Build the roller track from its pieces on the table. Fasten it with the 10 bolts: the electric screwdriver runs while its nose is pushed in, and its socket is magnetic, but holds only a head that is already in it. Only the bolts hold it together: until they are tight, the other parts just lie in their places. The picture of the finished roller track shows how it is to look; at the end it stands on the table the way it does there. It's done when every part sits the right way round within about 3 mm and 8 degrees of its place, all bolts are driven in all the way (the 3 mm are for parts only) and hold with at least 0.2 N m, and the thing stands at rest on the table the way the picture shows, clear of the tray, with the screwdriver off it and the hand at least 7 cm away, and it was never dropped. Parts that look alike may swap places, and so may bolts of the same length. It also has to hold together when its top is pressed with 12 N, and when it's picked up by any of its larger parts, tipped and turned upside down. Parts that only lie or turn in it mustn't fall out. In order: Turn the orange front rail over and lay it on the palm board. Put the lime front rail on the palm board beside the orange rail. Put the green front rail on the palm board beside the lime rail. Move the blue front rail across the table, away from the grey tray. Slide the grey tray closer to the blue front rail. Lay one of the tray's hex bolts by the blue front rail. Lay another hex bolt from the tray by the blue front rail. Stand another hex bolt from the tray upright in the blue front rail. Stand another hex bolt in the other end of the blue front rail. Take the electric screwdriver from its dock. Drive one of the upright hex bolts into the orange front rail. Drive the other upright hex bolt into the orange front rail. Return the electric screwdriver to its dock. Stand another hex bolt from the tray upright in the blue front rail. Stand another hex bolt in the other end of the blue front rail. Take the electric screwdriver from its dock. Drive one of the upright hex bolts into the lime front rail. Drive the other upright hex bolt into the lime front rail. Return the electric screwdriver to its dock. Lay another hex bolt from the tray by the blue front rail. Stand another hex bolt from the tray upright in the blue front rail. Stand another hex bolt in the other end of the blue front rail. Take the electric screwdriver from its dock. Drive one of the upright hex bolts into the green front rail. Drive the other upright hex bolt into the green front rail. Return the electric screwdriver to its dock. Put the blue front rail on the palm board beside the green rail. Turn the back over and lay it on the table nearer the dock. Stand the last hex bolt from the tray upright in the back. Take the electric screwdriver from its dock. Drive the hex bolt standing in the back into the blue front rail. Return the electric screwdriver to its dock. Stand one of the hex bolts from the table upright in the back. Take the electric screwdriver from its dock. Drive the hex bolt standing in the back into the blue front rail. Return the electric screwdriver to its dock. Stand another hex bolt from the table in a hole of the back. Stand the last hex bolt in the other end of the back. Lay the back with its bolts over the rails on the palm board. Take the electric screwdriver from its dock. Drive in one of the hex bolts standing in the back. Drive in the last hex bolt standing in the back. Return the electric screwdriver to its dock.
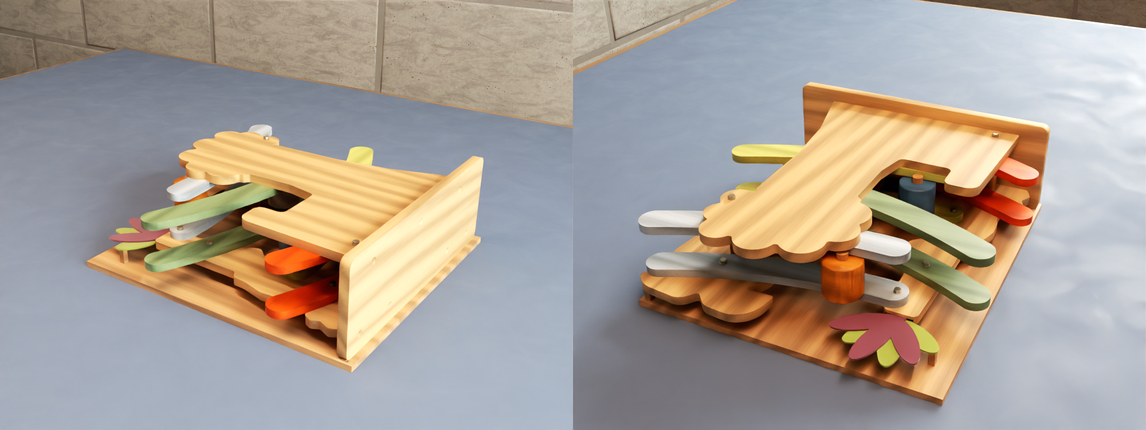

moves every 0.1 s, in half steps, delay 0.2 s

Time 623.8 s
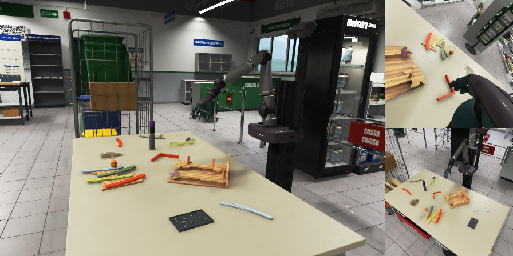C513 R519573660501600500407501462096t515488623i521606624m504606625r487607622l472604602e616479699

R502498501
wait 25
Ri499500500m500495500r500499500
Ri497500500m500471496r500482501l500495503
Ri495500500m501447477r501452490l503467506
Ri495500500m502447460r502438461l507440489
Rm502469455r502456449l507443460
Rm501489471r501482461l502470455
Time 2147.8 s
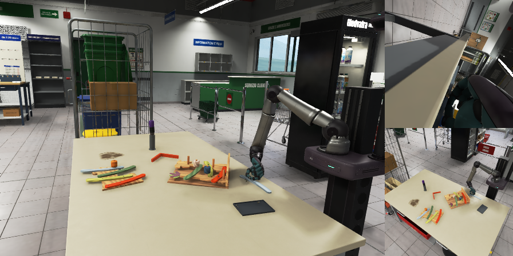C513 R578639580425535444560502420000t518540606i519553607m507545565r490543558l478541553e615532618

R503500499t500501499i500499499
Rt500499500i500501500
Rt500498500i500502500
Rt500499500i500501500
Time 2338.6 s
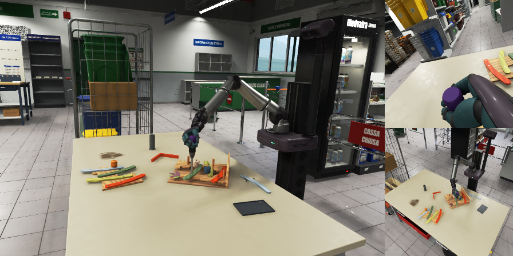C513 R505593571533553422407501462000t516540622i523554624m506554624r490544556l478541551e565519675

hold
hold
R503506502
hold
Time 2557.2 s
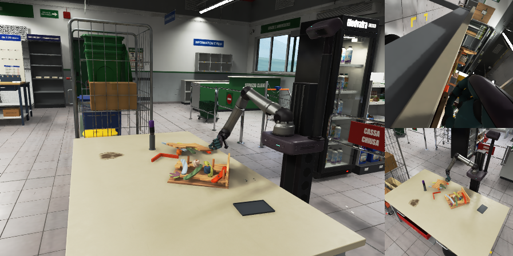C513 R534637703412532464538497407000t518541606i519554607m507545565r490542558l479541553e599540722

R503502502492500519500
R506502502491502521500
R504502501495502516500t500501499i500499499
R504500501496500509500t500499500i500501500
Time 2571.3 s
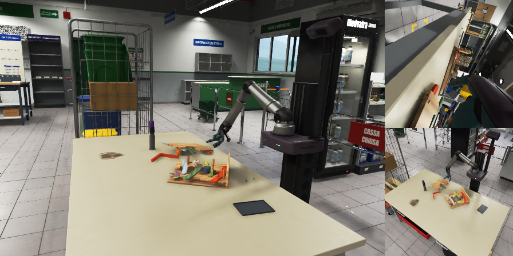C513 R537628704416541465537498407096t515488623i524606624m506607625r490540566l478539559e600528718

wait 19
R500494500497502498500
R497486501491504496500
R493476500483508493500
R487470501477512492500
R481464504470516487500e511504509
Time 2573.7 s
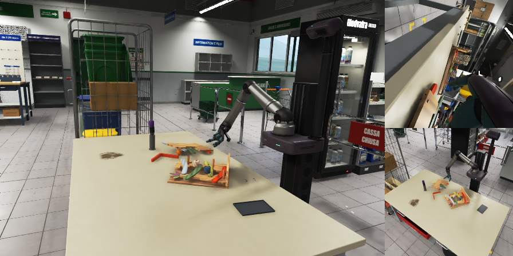C513 R536626704416541465535493407096t515488623i524606624m506607625r490540566l478539559e601528718

R475462505467520485500
R472466506462520485500
R471470505462520485500m500499500
R468474505462520485500
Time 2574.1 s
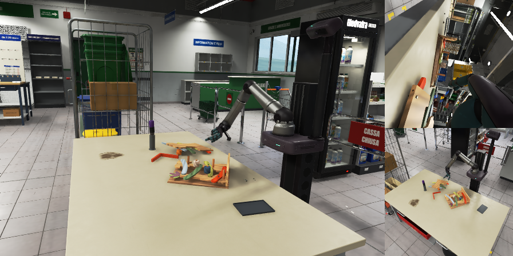C513 R532620705416542466523472407096t515488623i524606624m506607625r490540566l478539559e602529719

R467478507462522485500t500502501i500499501m500498501
R467482507462522485500t500501500m500499500
R466486509462522485500t500501500m500498500
R464488507462520485500t500501500i500499500
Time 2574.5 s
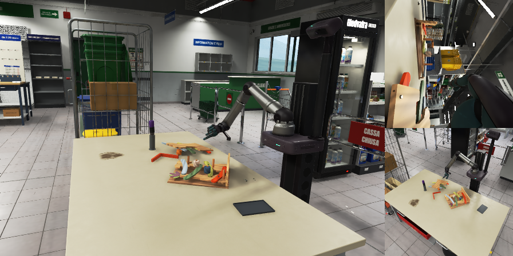C513 R526617707415542467508450414096t515489624i523604625m506605625r490540566l478539559e602532721

R461490508462520485500t500502501i500499500m500498500e503524514
R461490508462520485500
R460490510462522485500t500502501m500498500
R460492510462522485500i501505498
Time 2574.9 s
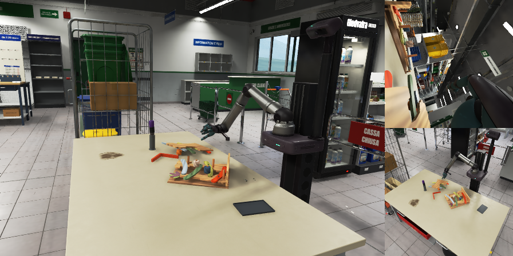C513 R519615708416543467493431427095t515491624i523598627m506603625r490540566l478539559e602536722

R457492507462522485500i501504499
R455492506462522485500t500505501i500503499m500497500r500500499
R452490507464522486500t500510502i499500500m500495501r500500497l501500497
R455488506464520486500t500513502i500496501m500493501
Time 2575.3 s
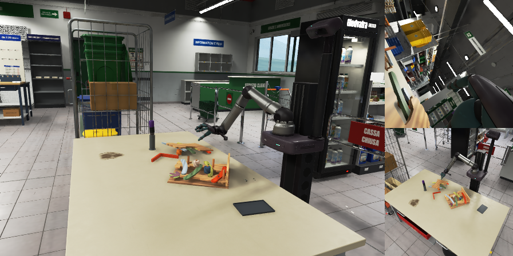C513 R512614710416543468478418447093t516493625i524601626m506601625r490540566l478539559e601539723

R455488506461520486500t500507501i500497501m500496501r500500497
R457490507461520486500t500507501i500496501m500496500r500500497l501500498
R456490509462522485500t499501500i500499500m500499500r500500497l501500498
R456490509462522485500t500504500i500498500m500498500r500500497l500500498
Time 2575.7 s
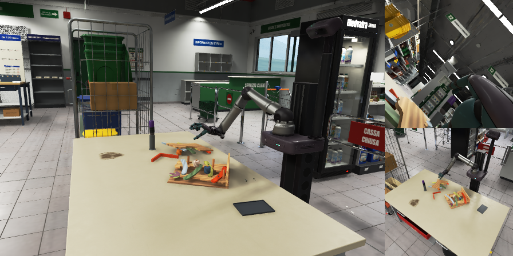C513 R504612712416543468465411470077t516505627i523597627m506595626r490540562l479539556e600541723

R455490506462522485500t500499499i500500499m500500499r500500497l500500498e500506500
R455490504462520485500t500503500i500498500m500498500l500500498
R455488504462520485500t500499499i500499499r500501498l500501498
R452484504462520485500t500505499i500497500m500497500
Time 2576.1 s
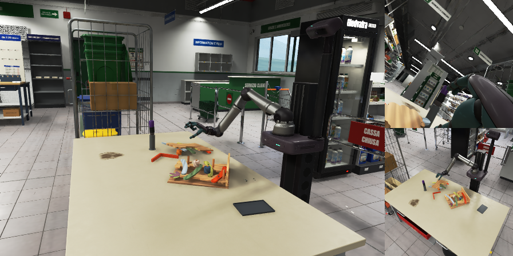C513 R495611713416544469455411496073t515507626i523595627m506593625r490540559l479539553e599542723

R450482503462520485500t500500499i500499499m500499499r500501499l500501499
R450484503462522485500t500505499i500496500m500496499r499501499l500501499
R448484502462522485500t500502500m500496500l500501499
R448484502462522485500t500493499i501499499m500501500r500501501l500500501
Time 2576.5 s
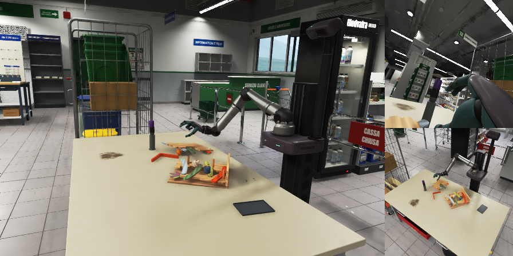C513 R487609714416544468448417522067t515510625i523592626m506591625r490541557l479541552e597541722

R447482504462520485500t500492499i501500499m500501500r500499507l500498506
R448482499462520485500
R447482496462520485500t500498500i500499500
R446482495462520485500r500500502
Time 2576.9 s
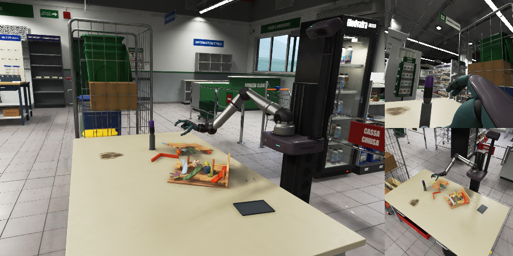C513 R477606715416545468445430546071t515504624i524590625m506590625r490540562l478539556e595540720

R443480499462520485500r500500502l501500502
R441482499462520485500r500500502
R440482496463520483500
R439482494463520483500
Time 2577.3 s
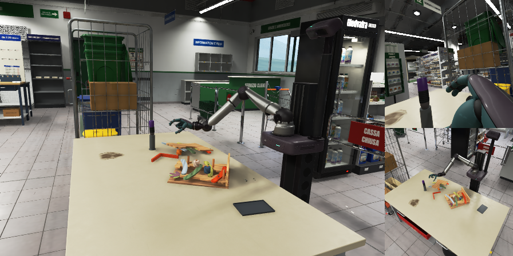C513 R467604714417545467446448567071t515504625i524589625m506590625r490540565l479539559e591538716

R441482492463520483500
R438482488462520485500
R435484486462520485500
R432488484464518486500
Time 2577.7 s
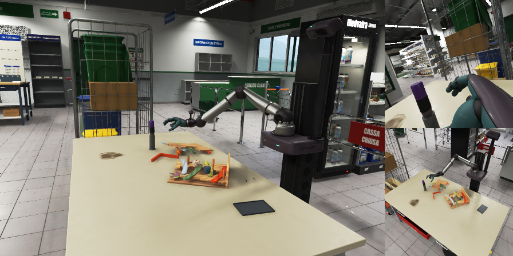C513 R456601713417545467451471582071t515504625i524589625m506590625r490540566l479539559e584536709

R434492483467518485500
R443498484470514487500
R455500485478512490500
R471502490486508493500
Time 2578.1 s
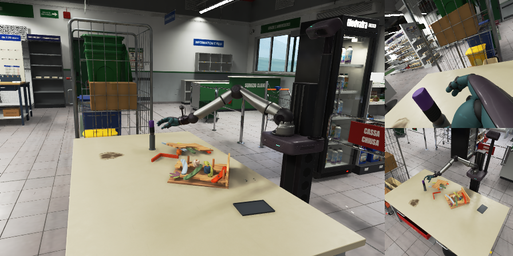C513 R444600711418545465458493591071t515504625i524589625m506590625r490540566l479539559e575536698

R483500493492506497500
R494498498
R500498500498502499500
hold
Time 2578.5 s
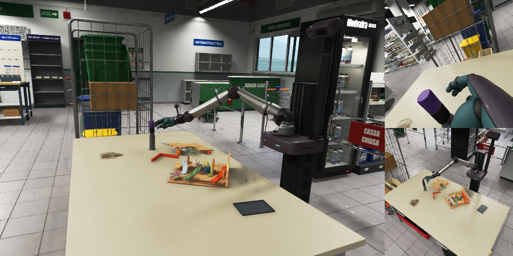C513 R440600710418545465461500592071t515504625i524589625m506590625r490540566l479539559e570536691

hold
hold
hold
hold
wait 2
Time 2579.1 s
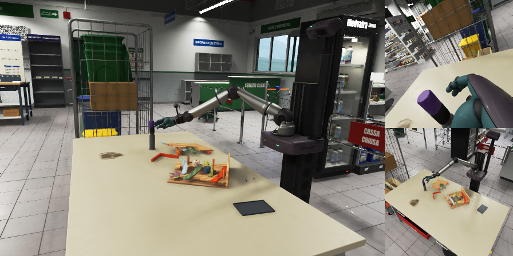C513 R440601710418545465462501592071t515504625i524589625m506590625r490540566l479539559e570536690

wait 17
R497498498
R487500494
R476500486501500498500
R465500480502500497500
R457500474501500496500
R453500474501500496500
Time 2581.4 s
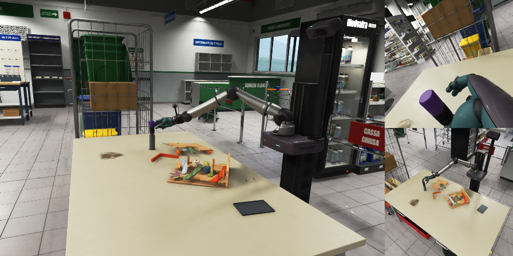C513 R436601708418546466462501592071t515504625i524589625m506590625r490540566l479539559e567538686

R458498477502500497500
R465496480
R478494486
hold
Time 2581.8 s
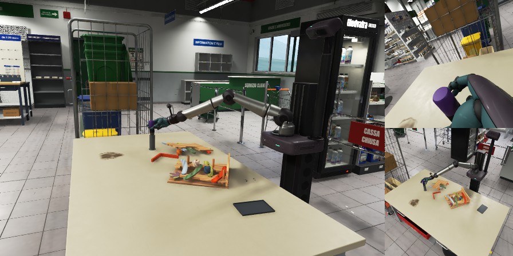C513 R429602705419548466462501592071t515504625i524589625m506590625r490540566l479539559e561543675

R499496494500500500500
Ri500499500m500499500
R501496496t500511500i500488500m500488500
hold
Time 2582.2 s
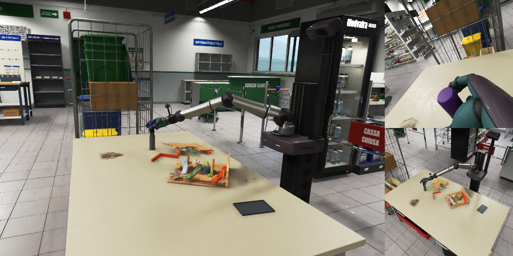C513 R427601704419549466462501592071t515504625i524589625m506590625r490540565l479539559e558547669

Rt500510500i500494500m500490500
Rt500502500i500497500
Rt500502500
Rt500500499
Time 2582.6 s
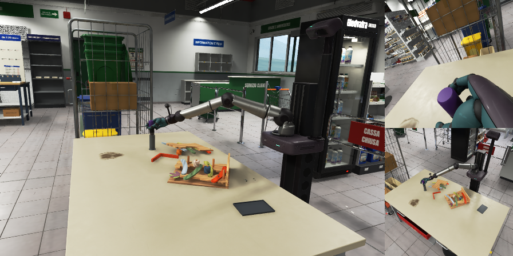C513 R427601704420549466462501592049t515514625i524578626m506577625r490540565l479539559e558547669

Rt500506499i500496499m500496499r500500499l500500499
Rt500511498i499493499m500494499r500500497l500500497
Rt500510499m500494499
Rt500510499i499494500m500494500r500500497l501500497
Rt500508499i500495499m500494499r500500497l501501498
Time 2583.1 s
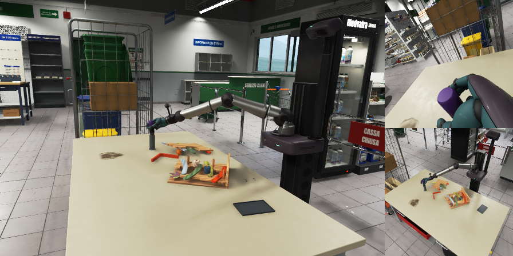C513 R427601704420549466462501592033t516524623i523572625m506572624r490540562l479539557e558547669

Rt500507499i500494499m500494499l501501498
Rt500506499i500495499m500495499r500501497l500500498
Ri500496500m500496500l500500498
Rt500502500r500501497l500500498
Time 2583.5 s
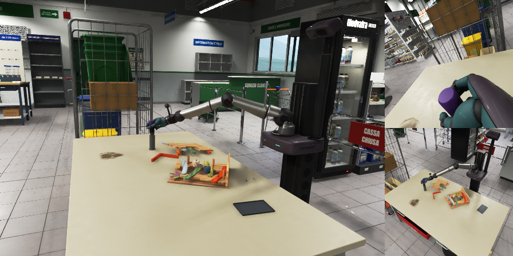C513 R427601704420549466461501592018t516532622i523565624m506565623r490541560l479540554e558547669

Rt500503500i500497500m500497500l500501498
Rr500501498
Rt500505499i500496500m500496500r500501498l500501499
Rt500505499i500496500l500501499
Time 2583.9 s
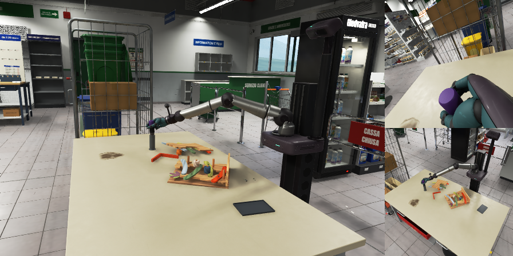C513 R427601704420549466461501592012t516534622i523561624m506561623r490542557l479541552e558547669

Rt500505499m500497500
Rt500506499i500497500m500497500
hold
Rt500506499i500498500m500497500
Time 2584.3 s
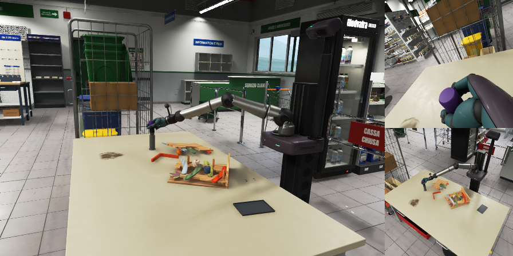C513 R427601704420549466461501592006t516536622i523557624m506558623r490543556l478541551e558547669

Rt500507498i500497499m500497499
Rm500497499
Rt500508498
hold
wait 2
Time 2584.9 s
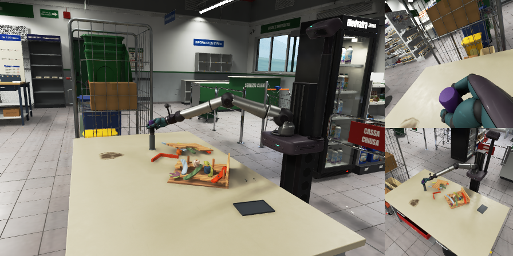C513 R427601704420549466461501592004t516537623i523555623m506556624r490544556l478541551e558547669

hold
Ri500499500
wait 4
R506490499
R506480499
R506460499
R506440499
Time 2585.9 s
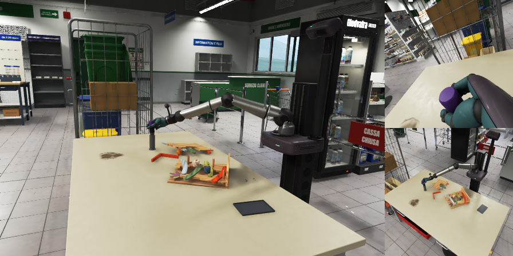C513 R427601703420548466461501592004t516537623i523556624m506556624r490544556l478541551e558546669

R504424501t500508497i499497499m500497499
R503414502
R502414504
R502412501t500507498
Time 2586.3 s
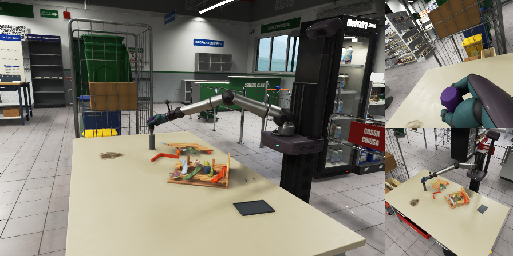C513 R427591703419548466461501592003t516538622i523556624m506556624r490543556l478541551e559541666

R503416499
R504418498
R504434498
R504450498
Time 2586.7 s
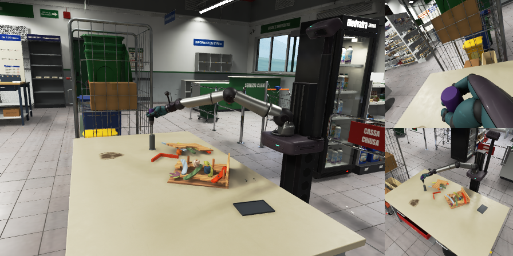C513 R426577704419548466461501592003t516538622i523556624m507555624r490543556l478541551e560537662

R504470501
Rm499497499
hold
Rt501507498
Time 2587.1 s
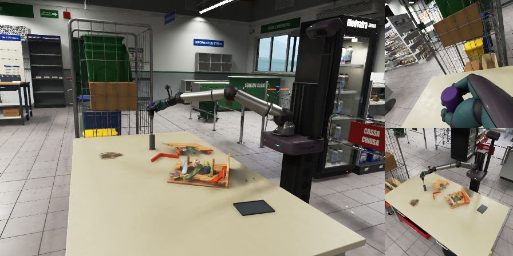C513 R426569704419548466461501592003t516538622i523556624m506555624r490543556l478541551e561535662

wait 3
Rt500507498
Ri500497500
Rm500496498
hold
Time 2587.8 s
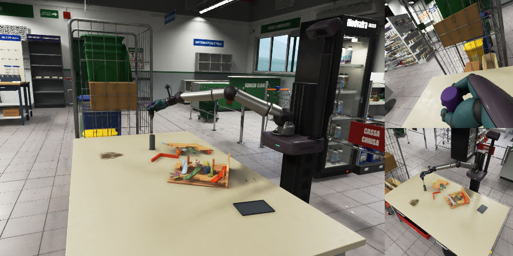C513 R426569704419548466461501592003t516538622i523556624m506555624r490543556l478541551e561535662

Rm500497498
Ri499496498
hold
hold
hold
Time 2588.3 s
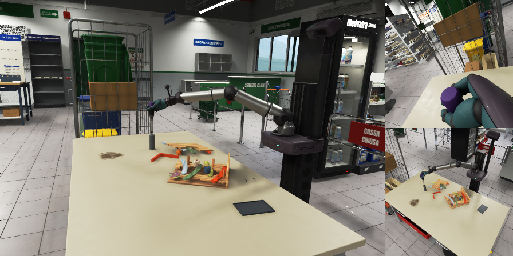C513 R426569704419548466461501592003t516537623i523555624m506555624r490543556l478541551e561535662

Ri499498500
hold
hold
Rt501507498i500496499
hold
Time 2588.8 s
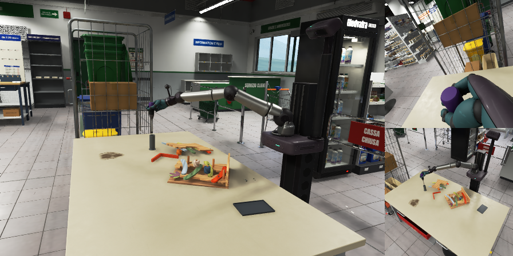C513 R426569704419548466461501592003t516538623i523556625m506555624r490543556l478541551e561535662

hold
hold
hold
hold
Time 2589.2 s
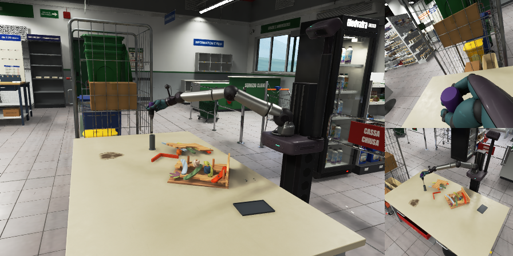C513 R426569704419548466461501592003t516537623i523556625m506555624r490543556l478541551e561535662

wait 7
Rm500497499
hold
hold
Ri499496498
hold
Ri499496499
hold
hold
hold
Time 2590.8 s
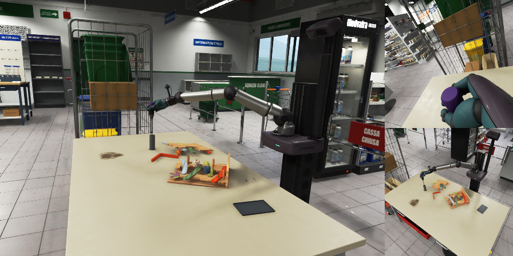C513 R426569704419548466461501592003t516537623i523555624m506555624r490543556l478541551e561535662

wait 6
Rt502508498
hold
R508492498499500497500
R514484500499500494500
R532474502498498489500
R552468505498494482500
R575466509495490478500e539424502
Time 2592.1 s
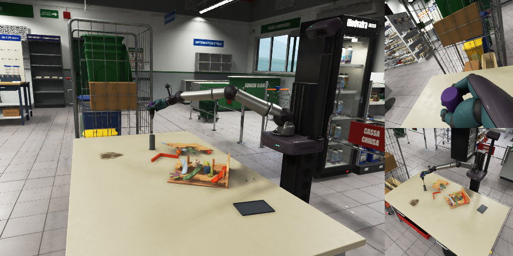C513 R428568704421550465461503592003t516537623i523556624m506555624r490543556l478541551e562533661

R594470509493484474500
R609484509490480475500
R615498506488474478500
R621514501486472481500t501507498
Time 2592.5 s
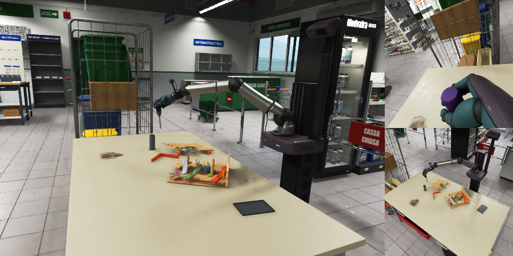C513 R443564705431559457456512589003t516538623i523556624m506555624r490543556l478541551e570518663

R626522494487468487500
R629524489487468491500
R629524486488466497500e577446551
R627522485487466501500
